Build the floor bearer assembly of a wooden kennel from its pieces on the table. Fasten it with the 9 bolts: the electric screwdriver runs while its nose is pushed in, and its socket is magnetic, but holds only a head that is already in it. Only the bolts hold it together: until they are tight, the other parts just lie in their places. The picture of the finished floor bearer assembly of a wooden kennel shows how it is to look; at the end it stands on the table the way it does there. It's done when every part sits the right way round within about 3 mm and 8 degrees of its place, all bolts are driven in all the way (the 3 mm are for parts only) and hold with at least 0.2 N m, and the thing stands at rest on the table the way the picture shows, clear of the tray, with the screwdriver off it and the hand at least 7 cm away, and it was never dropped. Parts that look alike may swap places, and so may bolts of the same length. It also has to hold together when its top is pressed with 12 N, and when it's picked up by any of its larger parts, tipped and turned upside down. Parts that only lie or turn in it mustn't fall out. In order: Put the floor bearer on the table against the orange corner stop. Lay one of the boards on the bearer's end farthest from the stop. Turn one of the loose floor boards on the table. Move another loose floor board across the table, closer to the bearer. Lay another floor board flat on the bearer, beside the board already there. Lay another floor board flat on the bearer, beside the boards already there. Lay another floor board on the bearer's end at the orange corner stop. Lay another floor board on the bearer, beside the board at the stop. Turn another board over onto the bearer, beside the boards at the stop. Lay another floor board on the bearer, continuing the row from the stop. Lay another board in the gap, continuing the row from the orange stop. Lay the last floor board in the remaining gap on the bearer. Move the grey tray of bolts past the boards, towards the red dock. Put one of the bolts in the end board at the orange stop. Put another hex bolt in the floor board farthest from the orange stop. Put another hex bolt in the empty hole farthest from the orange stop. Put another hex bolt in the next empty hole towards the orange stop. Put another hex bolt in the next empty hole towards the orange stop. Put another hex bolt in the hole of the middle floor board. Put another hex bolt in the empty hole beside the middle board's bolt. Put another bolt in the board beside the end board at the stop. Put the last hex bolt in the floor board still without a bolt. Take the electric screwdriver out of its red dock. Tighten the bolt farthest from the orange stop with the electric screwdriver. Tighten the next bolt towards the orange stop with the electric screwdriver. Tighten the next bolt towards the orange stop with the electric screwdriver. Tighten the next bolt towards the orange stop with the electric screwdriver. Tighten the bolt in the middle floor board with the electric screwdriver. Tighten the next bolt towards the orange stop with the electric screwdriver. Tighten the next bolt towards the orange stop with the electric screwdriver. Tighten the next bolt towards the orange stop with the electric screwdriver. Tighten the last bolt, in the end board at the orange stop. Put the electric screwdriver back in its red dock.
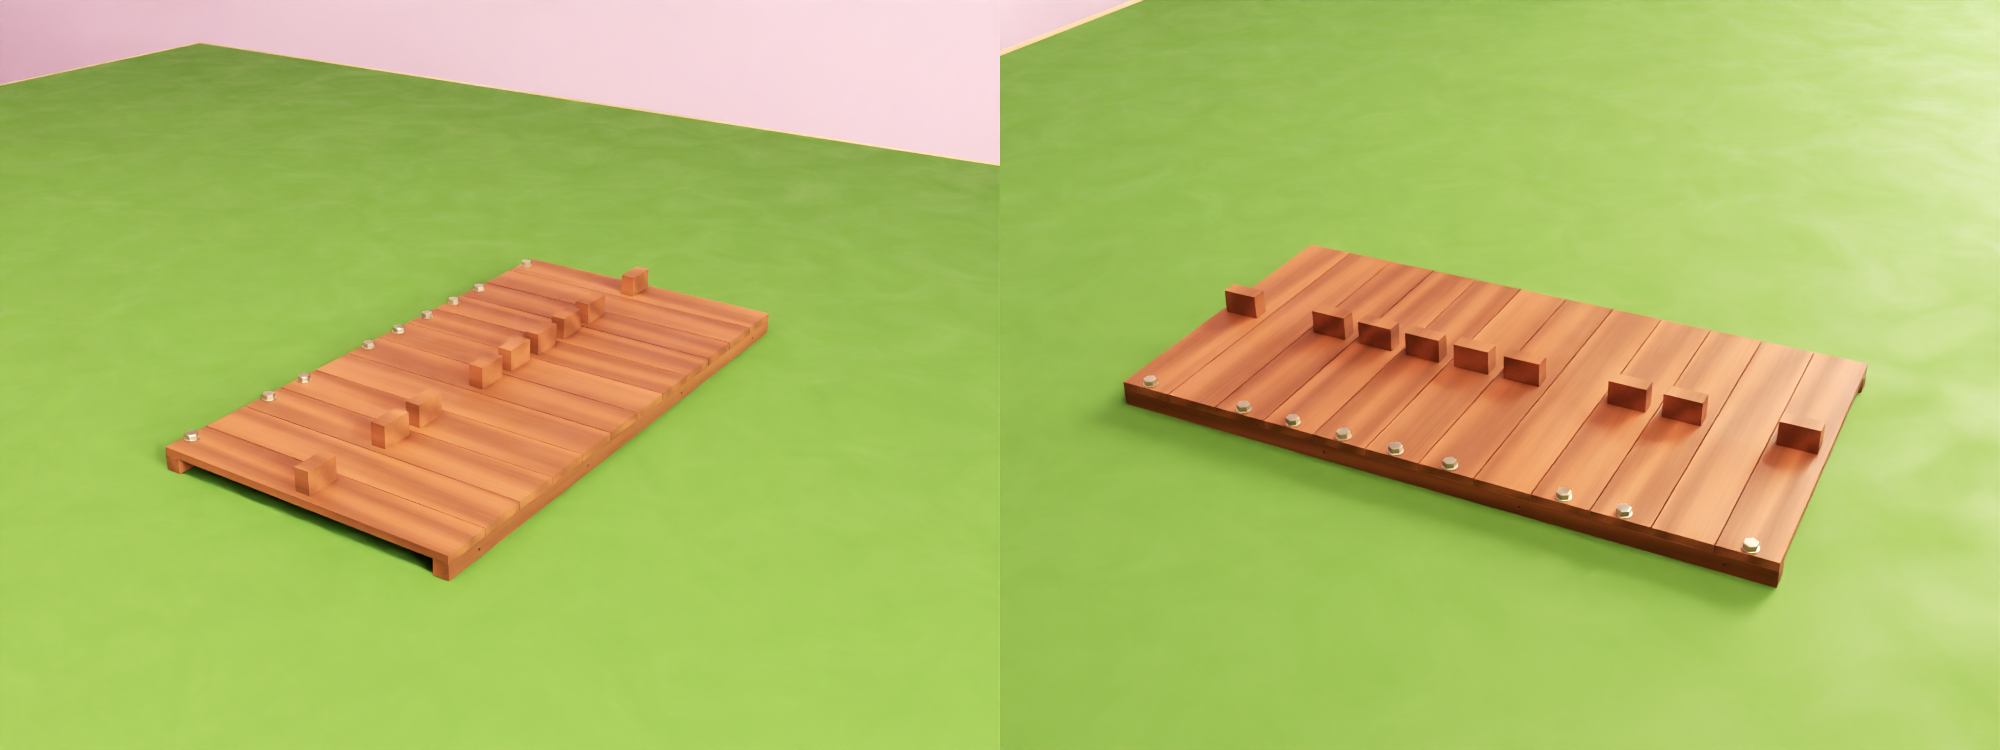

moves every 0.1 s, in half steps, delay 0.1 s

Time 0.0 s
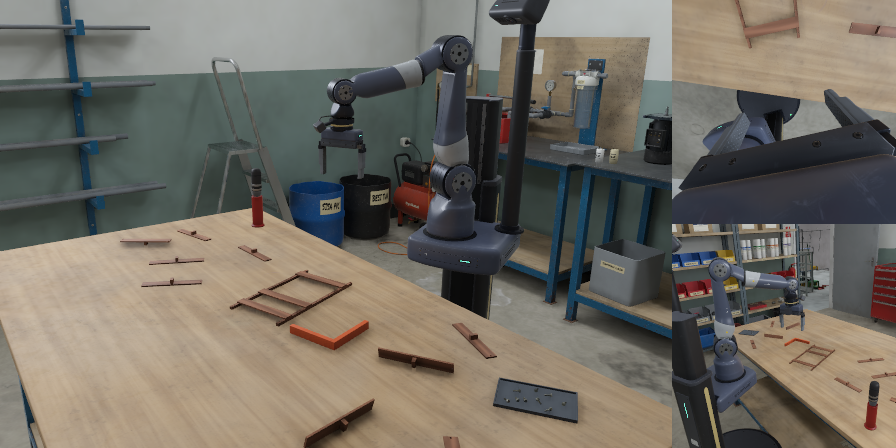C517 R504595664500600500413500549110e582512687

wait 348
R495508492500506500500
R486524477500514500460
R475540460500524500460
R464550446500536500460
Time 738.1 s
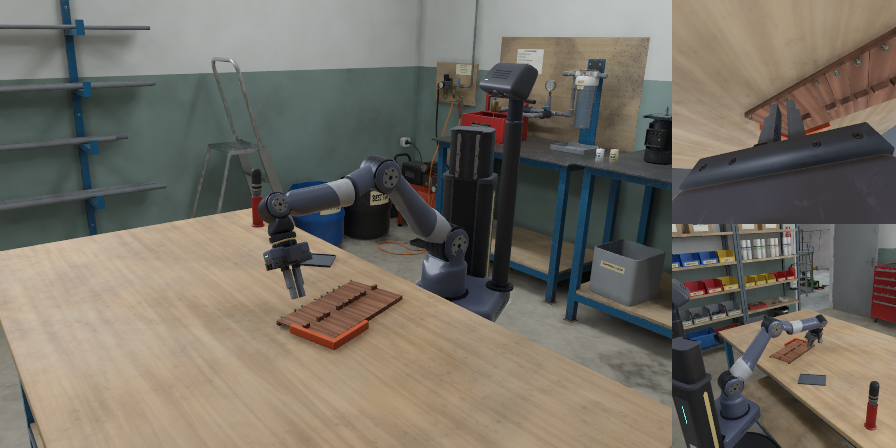C517 R477656590527588460582500557011e531593660

hold
hold
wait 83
R502494502
R502486502e500488500
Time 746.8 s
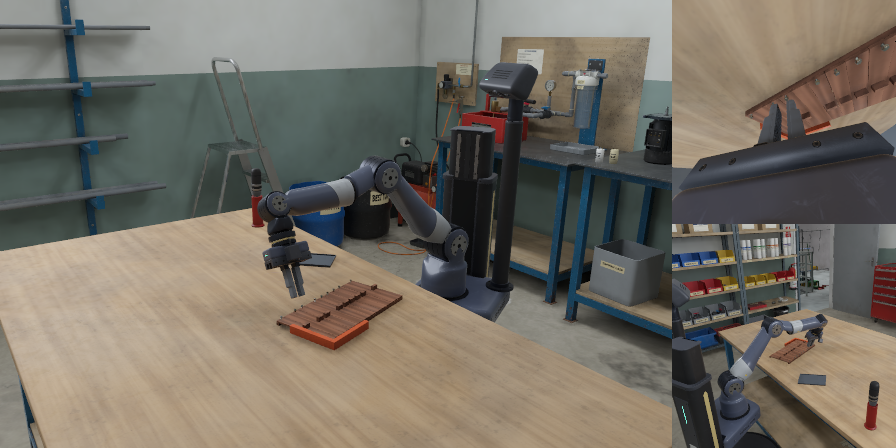C517 R477655590527588460582500557011e531593660

R500474502e498476500
R500466502e498466500
R500458502e498456500
R502450500e500448500
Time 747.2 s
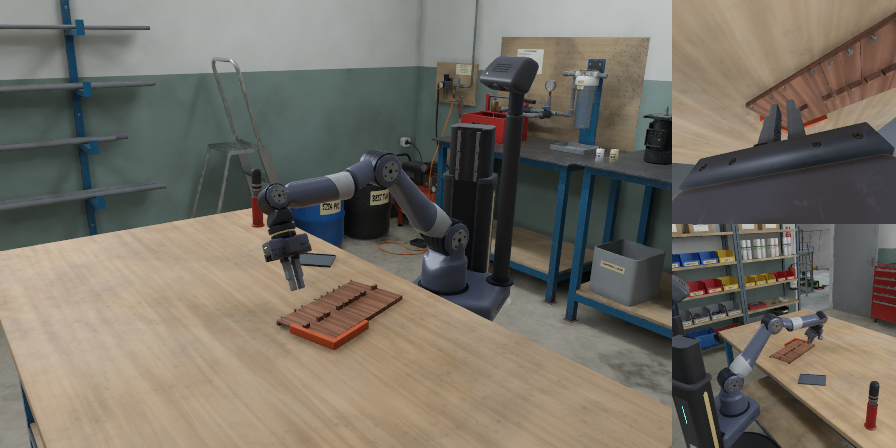C517 R477648590527588460582500557011e531586660

R502442500e498440500
R502436502e498432500
R500430502e496424498
R500428500e494414496
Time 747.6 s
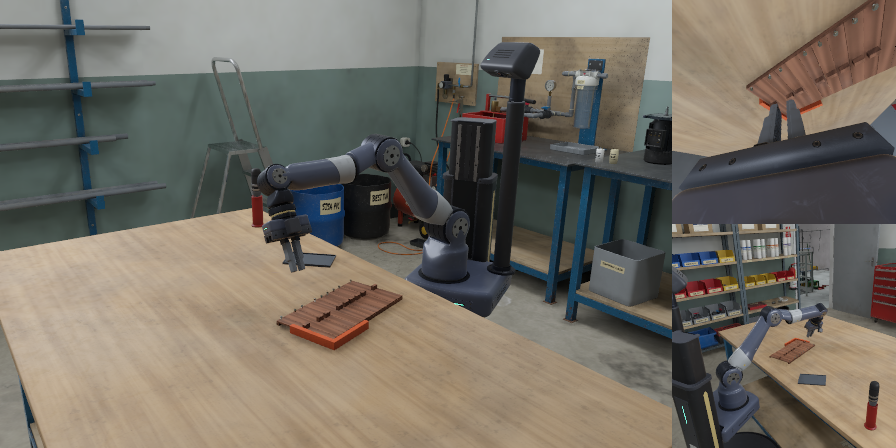C517 R477634590526588460583501556011e532575660

R500428500500498498500e492404497
R500426500e490394495
R498428500e488386493
R498432500e487380491
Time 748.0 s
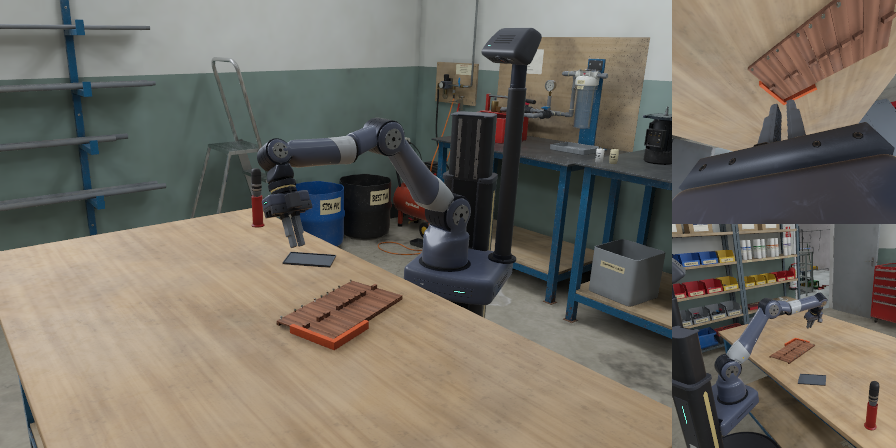C517 R477619590526587459583502556011e533564661

R498438500e485376491
R498442498e483374489
R498448498e483376489
R498458498e481382487
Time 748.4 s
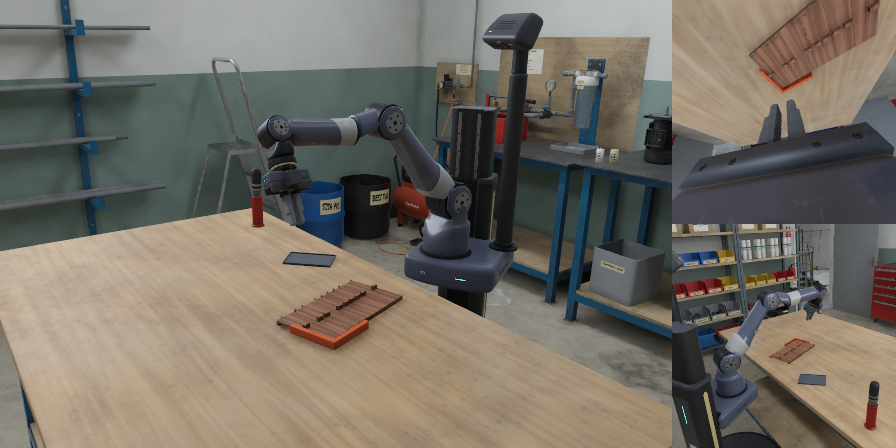C517 R477606590525587459583502556011e534554661

R496470498e481392487
R496480498e481404489
R498490500e483422489
Re487438491
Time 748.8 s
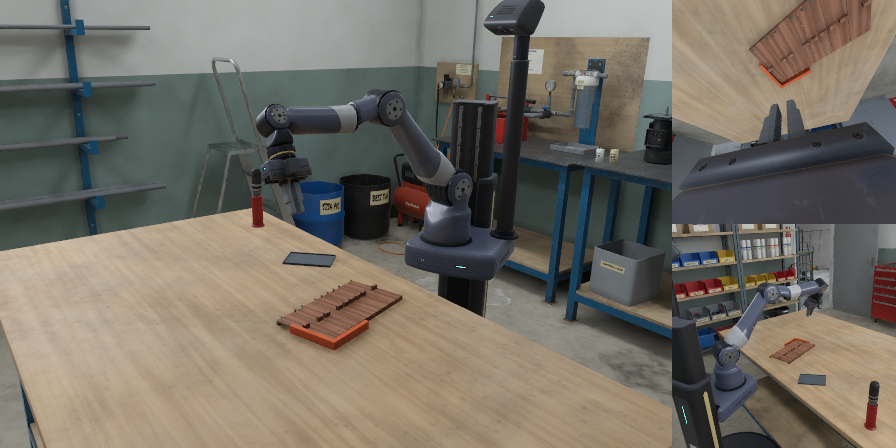C517 R477601590526587459582501557011e533545661

Re490454493
Re492470495
hold
hold
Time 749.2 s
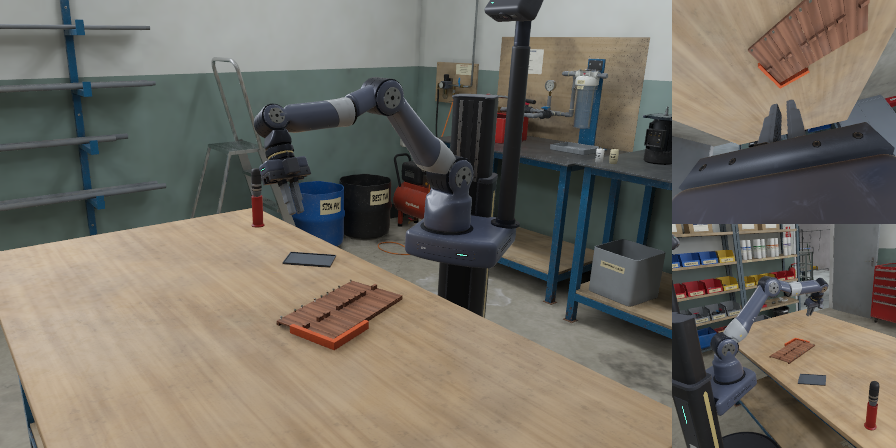C517 R477601590528587460582500557011e531539660

hold
hold
B498495500
B492483500
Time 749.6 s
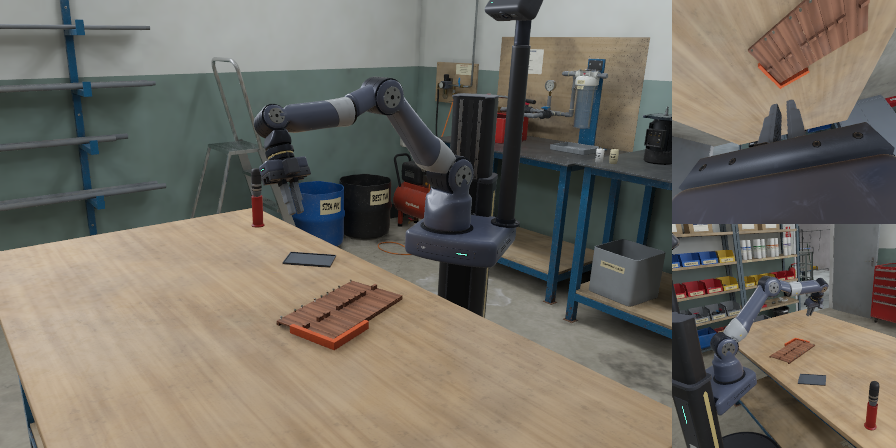C517 R477602590528588460582500557011e531539660

B486470500
B483463500
B483464499
B487473499
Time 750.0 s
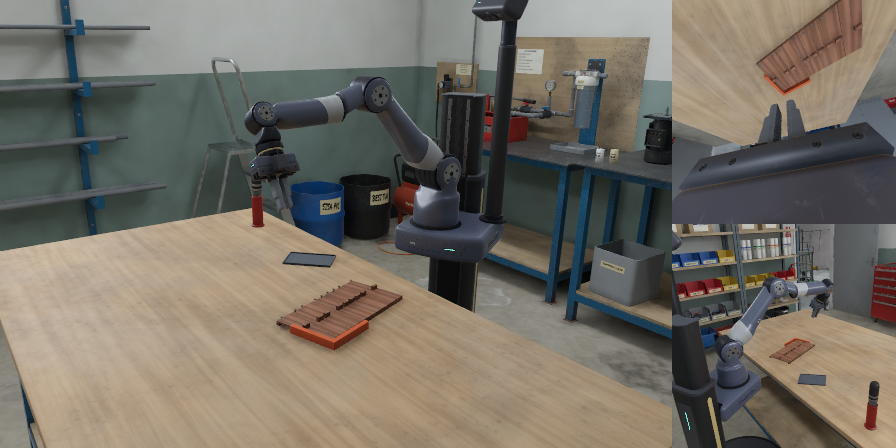C517 R467601604528587460582500557011e521539673

B494488500
hold
hold
hold
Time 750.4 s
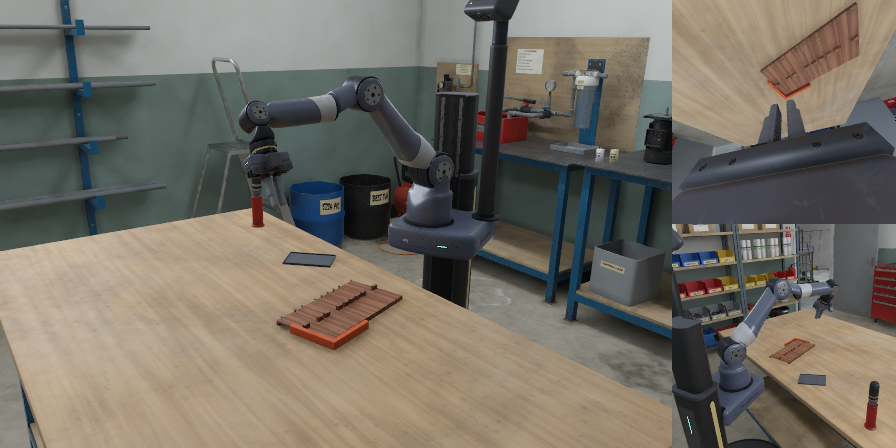C517 R465601606528587460582500557011e519539676

hold
hold
hold
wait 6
R501498508
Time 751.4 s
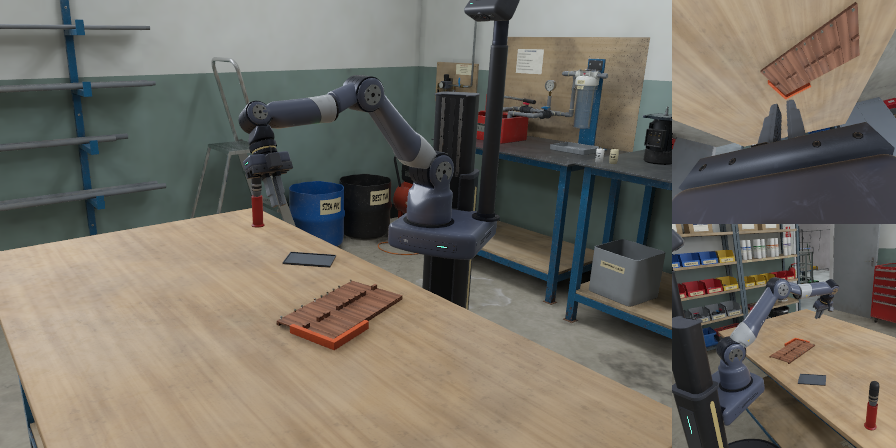C517 R465601606528587460582500557011e519539676

R496498528500500502500
R491498553500502504540
R485502573502502506540
R482504587503502508540
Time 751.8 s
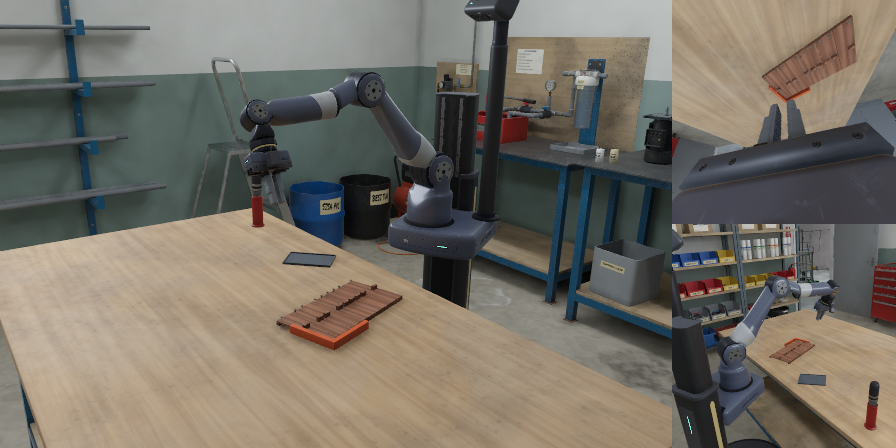C517 R463602617525588460583502556021e521535681

R484502597505502510535
R487500603505502510500
R485502605507502510500
R483502603507502510500
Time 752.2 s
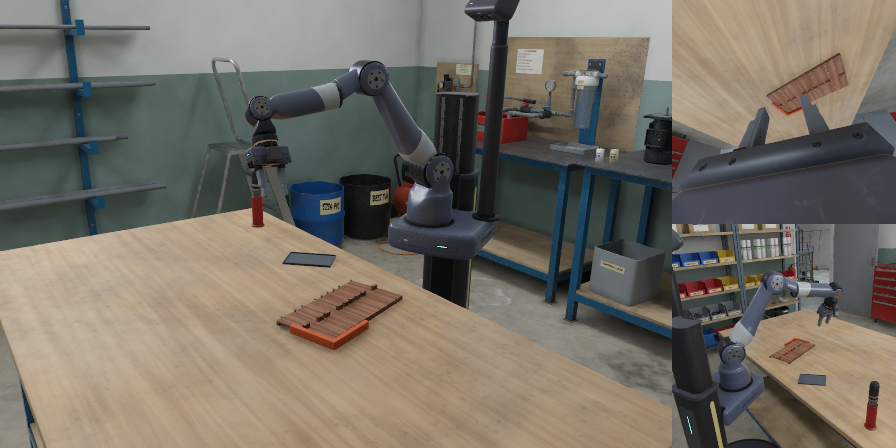C517 R459603638518591463583506555056e525528692

R481502603507502510500
R479502602509504509500
R478502600509504509500
R479502602509502509500
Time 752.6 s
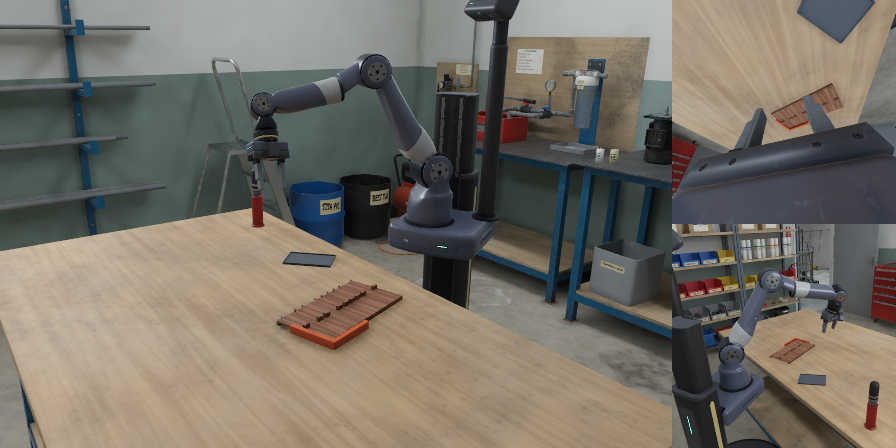C517 R454603661510594467584509553056e527524700

R479504602509502507500
R479504602510502507500
R481502601510502507500
R483500603510502507500
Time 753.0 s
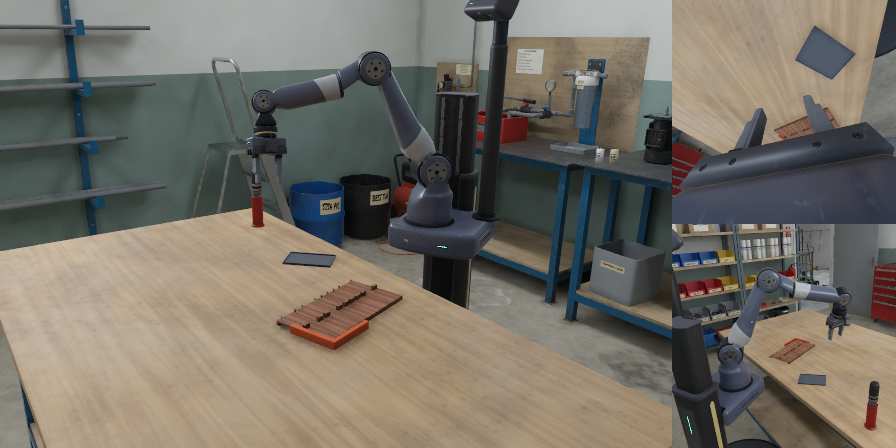C517 R449604683504596473584511553056e528523708

R481502601510504505500
R479504604512504503500
R479502606512502503500
R481498605510502503500
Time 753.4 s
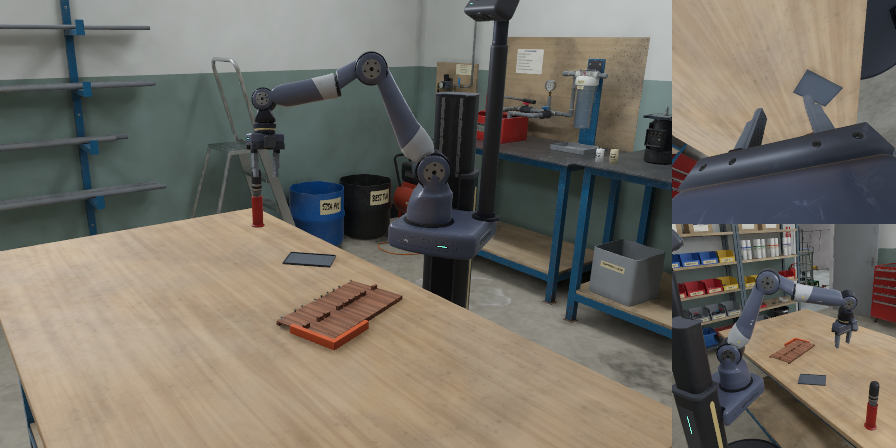C517 R445605706501598481585509552056e526524715

R483498603510502503500
R483500603512502503500
R481502603512502501500
R481504603510502499500
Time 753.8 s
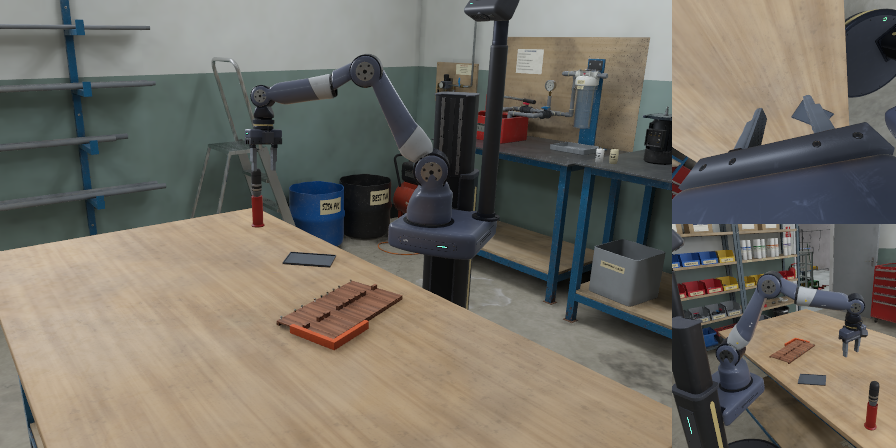C517 R440605730499599489586507551056e522527722

R483504601510502499500
R483502601510502501500
R485502601510502499500
R487502601508502499500
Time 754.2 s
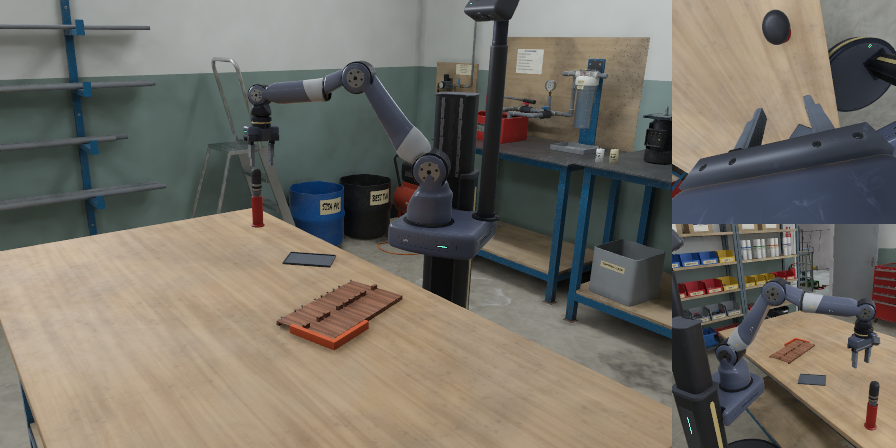C517 R436606752499600495587503550056e517533731

R486500589506502500500
R487498573506502500500
R491500553
R496500532504500500500
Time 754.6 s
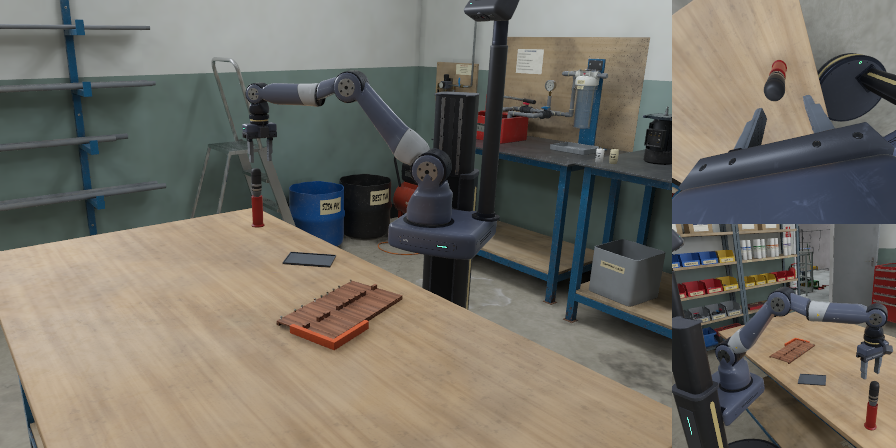C517 R433606769500600499587501549056e512540739

R499500514
hold
hold
hold
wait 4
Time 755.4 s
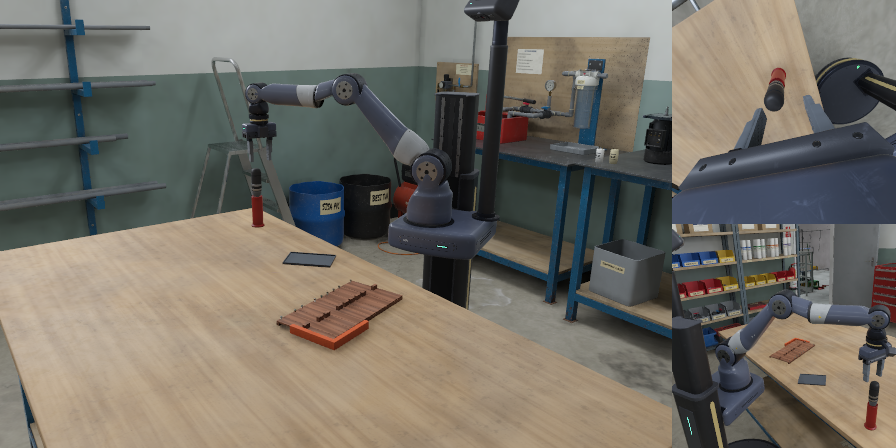C517 R433606771500600500587500549056e512541739

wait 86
R498500498
R492502495
R489510491
R491520491
R493532490
